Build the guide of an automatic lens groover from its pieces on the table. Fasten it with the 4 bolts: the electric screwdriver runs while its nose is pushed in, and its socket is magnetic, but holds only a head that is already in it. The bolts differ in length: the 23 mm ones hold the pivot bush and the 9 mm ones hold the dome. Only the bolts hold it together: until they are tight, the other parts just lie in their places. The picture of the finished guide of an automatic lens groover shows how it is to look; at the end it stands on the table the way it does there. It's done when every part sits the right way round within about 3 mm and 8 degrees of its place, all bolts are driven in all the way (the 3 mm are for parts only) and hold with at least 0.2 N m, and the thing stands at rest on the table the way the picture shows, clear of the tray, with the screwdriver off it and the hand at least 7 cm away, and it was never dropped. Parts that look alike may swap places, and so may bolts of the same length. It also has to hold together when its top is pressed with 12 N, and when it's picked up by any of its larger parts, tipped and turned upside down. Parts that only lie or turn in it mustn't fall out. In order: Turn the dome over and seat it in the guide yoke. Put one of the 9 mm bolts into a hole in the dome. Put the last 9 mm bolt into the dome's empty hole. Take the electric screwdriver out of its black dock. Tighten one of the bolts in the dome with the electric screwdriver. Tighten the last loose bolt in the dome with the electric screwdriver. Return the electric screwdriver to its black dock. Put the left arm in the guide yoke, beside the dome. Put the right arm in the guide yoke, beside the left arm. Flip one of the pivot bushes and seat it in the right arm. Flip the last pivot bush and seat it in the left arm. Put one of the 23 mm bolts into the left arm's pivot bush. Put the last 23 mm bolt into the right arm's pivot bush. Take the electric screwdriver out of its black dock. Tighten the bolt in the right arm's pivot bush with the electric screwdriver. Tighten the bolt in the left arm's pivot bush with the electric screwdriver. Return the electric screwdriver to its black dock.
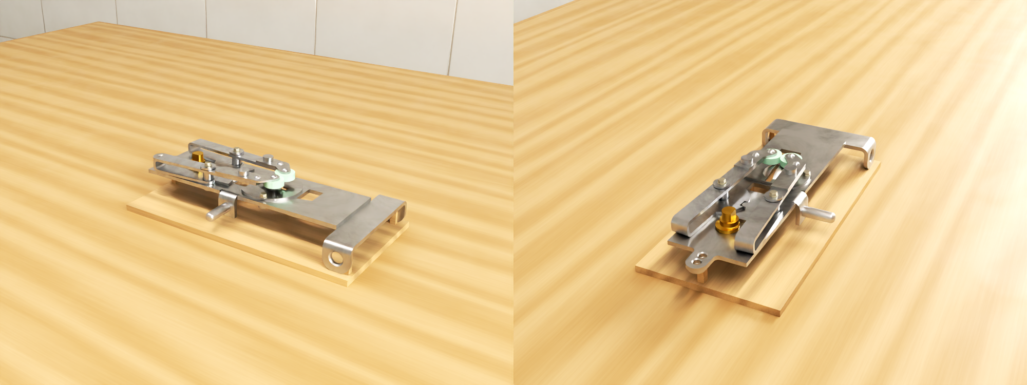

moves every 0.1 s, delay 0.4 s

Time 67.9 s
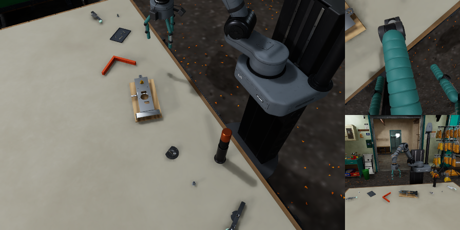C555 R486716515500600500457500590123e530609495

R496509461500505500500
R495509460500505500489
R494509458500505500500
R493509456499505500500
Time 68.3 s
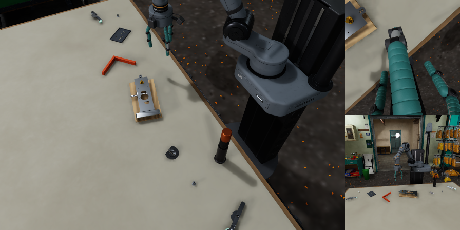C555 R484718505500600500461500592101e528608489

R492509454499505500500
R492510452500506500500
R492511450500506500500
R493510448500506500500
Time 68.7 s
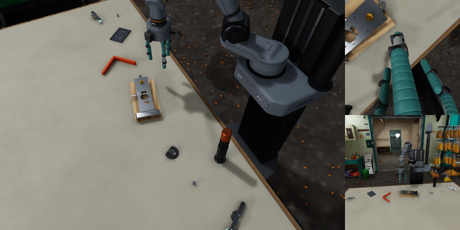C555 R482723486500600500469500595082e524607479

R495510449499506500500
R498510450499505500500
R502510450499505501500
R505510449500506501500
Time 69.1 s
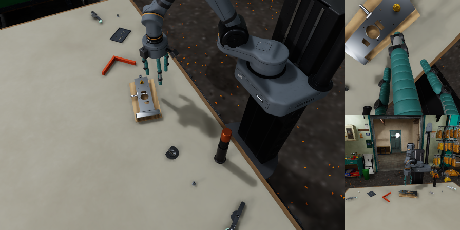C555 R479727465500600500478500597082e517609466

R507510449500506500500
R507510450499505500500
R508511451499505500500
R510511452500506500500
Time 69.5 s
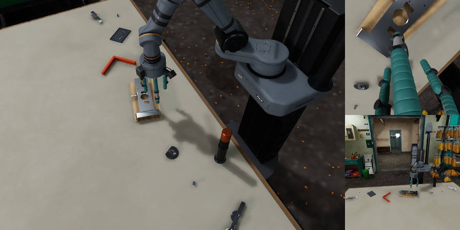C555 R478731445501600500485500599082e513611451

R512511451500506501500
R514511452499506501500
R515511454499506500500
R514510457499506500500
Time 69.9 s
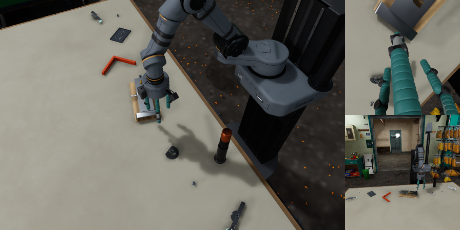C555 R481736421501600500495500600082e511614435

R511508467499504500500
R507505478499502500500e504506487
R504502490
hold
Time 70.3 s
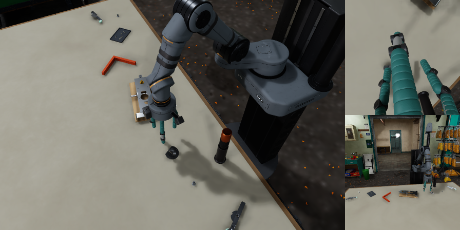C555 R487741400500600500505500600082e512617418

R500500500500500500500
hold
hold
hold
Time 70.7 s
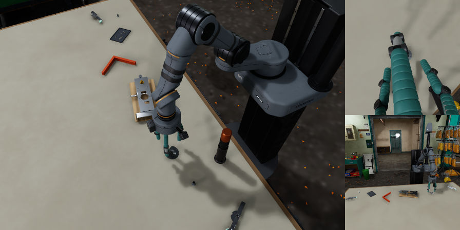C555 R491744389500600500509500600082e514620410

hold
hold
hold
hold
hold
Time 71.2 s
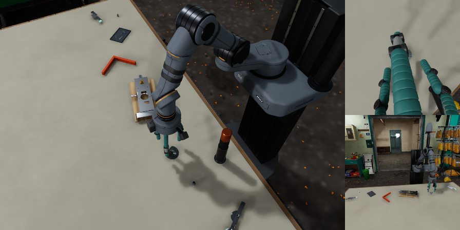C555 R491744389500600500509500600082e514620410

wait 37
R499505499
R499511499
R499518498
R498522498
R499518498
R499511499
R500505500
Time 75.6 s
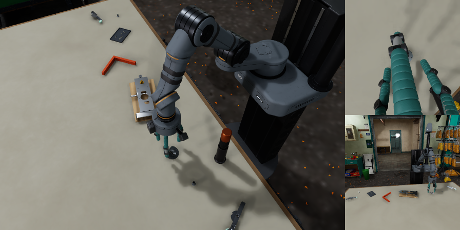C555 R491745389500600500509500600082e512621409

hold
R500500500
hold
R500500500500500500484
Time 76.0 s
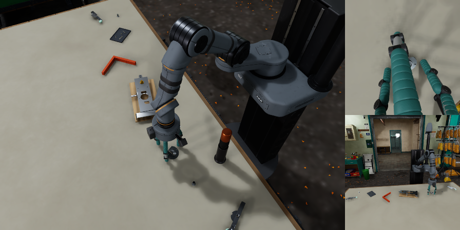C555 R490754388501600500509500600082e509627406

hold
hold
hold
hold
hold
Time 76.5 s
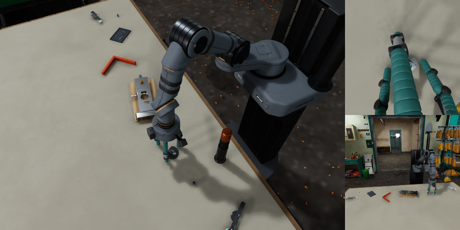C555 R490754388500600500509500600081e509627405

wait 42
R500498500
R500492500
R500487500
R500485500
R500488500
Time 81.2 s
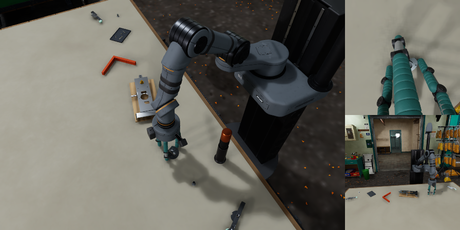C555 R490754388500600500509500600068e509627405

R500494500
hold
hold
hold
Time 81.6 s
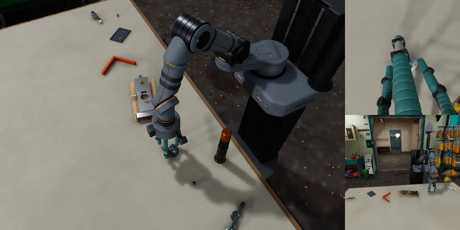C555 R490749388500600500509500600068e511624407

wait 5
B500498500
B500488500
B500472500
B500458500
B500454500
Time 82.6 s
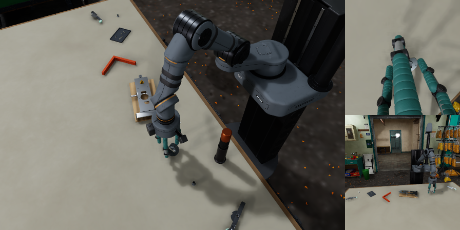C555 R490748388500600500509500600068e512623408

B500460500
B500473500
R502500497500500500500
hold
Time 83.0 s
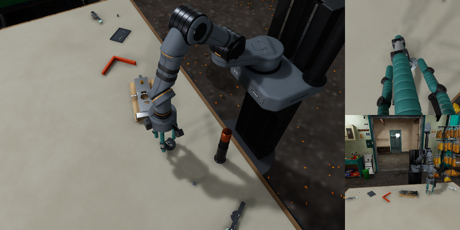C555 R487748395500600501509499600068e507623417

hold
R500500499
hold
hold
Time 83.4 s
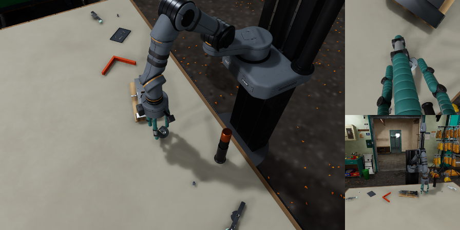C555 R480748410501600499509500600068e501623429

hold
hold
hold
hold
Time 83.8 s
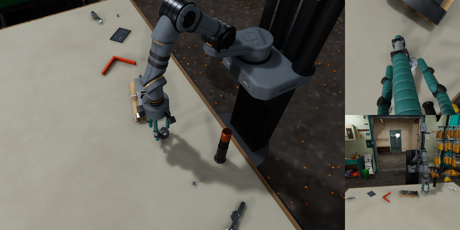C555 R480748408501600500509500600068e502623428

hold
R499498503500501500500
R498495509501503500500
R495490518503505499500
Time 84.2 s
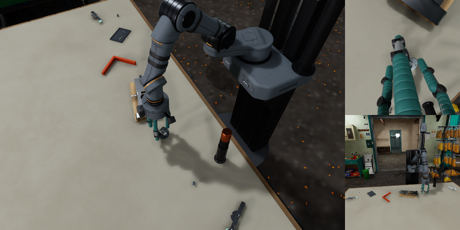C555 R480748408500600500509500600068e501623428

R492484529504509498500
R489480537505511499500
R488479543506513499500
R487480545507514499500
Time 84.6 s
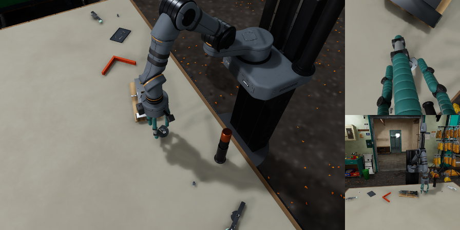C555 R480747410500600500511500599068e502622429

R487481546508514499500
R487484547508514499500
R486488547508514500500
R485493548508514500500
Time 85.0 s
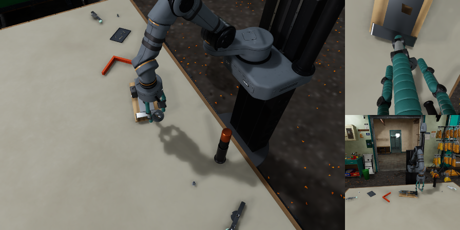C555 R475738428503600508529491595068e501617439

R485497548508515500500
R485499549509515501500
R485499549509514502500
R486499549509514502500
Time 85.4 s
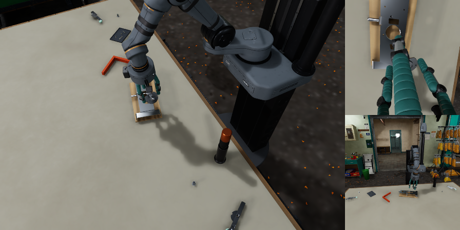C555 R469732448507598517548481585068e500615450

R486500549509514502500
R486500550509514503500
R486499550509513503500
R486499550510513503500
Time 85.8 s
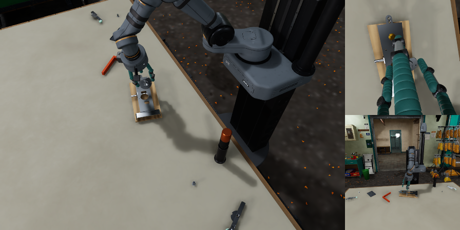C555 R462731469511596527566473570068e494617458

R485500549510513504500
R484502548510513505500
R485505549510513505500
R486508548509512505500
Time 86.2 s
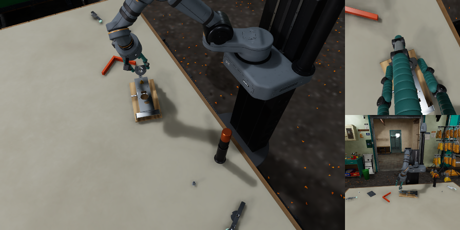C555 R456731491515592536580467550068e489621467

R485510547509512505500
R486512543509511505500
R489515534508508504500
R492515522505505503500
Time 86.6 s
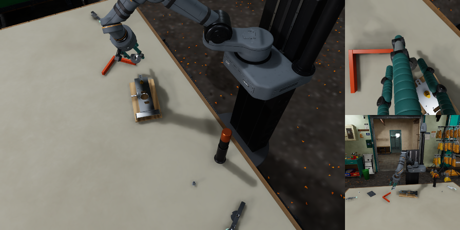C555 R450732513518587546590467528068e483628476

R496513510503502502500
R498509503
hold
hold
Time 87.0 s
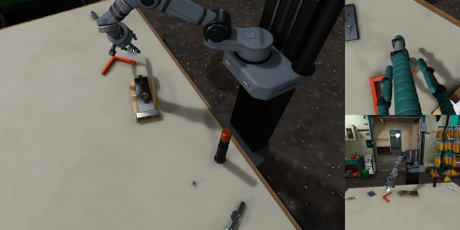C555 R445737528520583552595470511068e476639484

hold
hold
hold
hold
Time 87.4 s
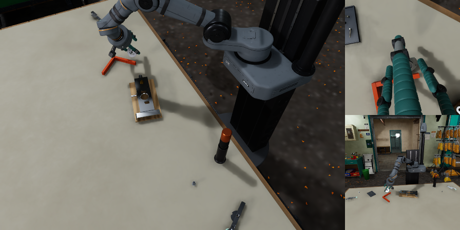C555 R444741531520582554595471509068e475643485

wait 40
R500501500
R500505501
R500509501
R499511499500501500500
R498510496
R497506492
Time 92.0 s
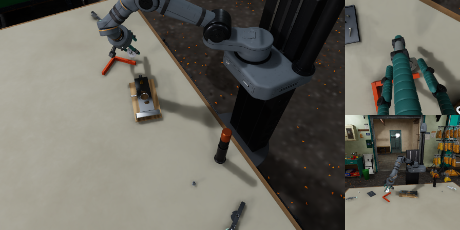C555 R444741531520582554595471509068e475643485

R496502489
R496500488
R495500488
R495501488
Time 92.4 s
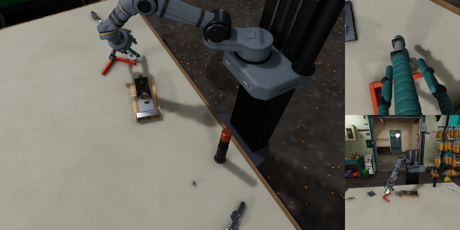C555 R444745530521582553595471508068e473647485

R496501488500500501497
R495500488
R495500487499500500500
R495500488
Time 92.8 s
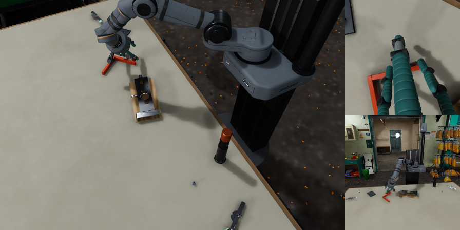C555 R442746525520582554595471508069e473648482

R496500489
R496500490
R496501489
R495502487
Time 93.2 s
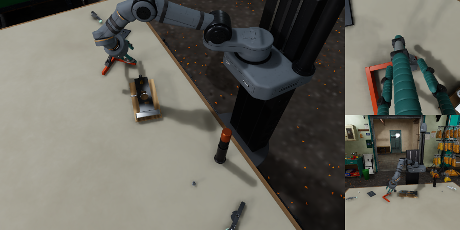C555 R440746520520582553596472508068e472649478

R494503485
R494504484
R494506483
R493506482
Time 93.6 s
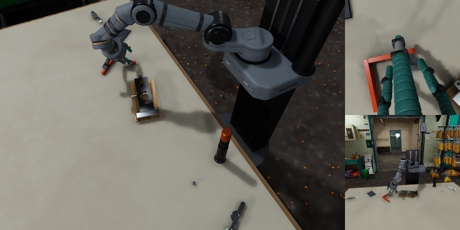C555 R438746515520582553596472508068e471650475

R493506483499500501500
R495506488494500503500
R497507492489500504500
R499507497485500506500
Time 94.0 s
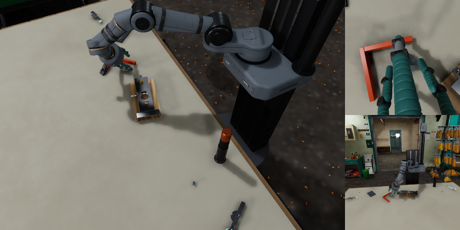C555 R435748508520582553595471508068e470654470

R499507499482500507500
R500506500481500507500
R501506502481500507500
R501506501481500507500
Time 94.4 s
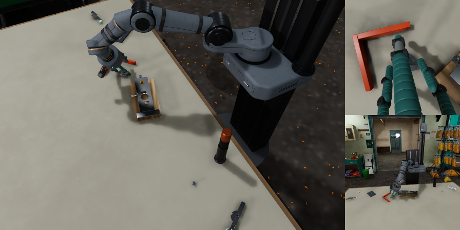C555 R433751503516588544597477511068e470654470

R501507501483500506500
R501506502487500504500
R501504502491500503500
hold
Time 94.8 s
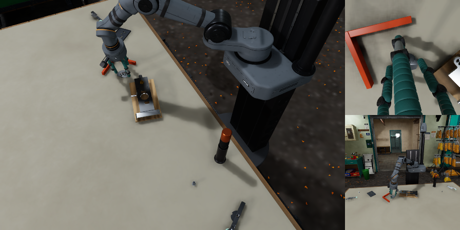C555 R434753503506598517598491516068e474644483

hold
hold
hold
R500502501500500499509
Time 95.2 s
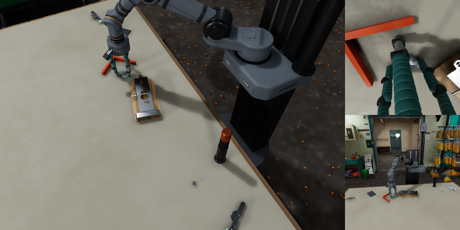C555 R434755503499600499599501517068e477642494

hold
hold
hold
hold
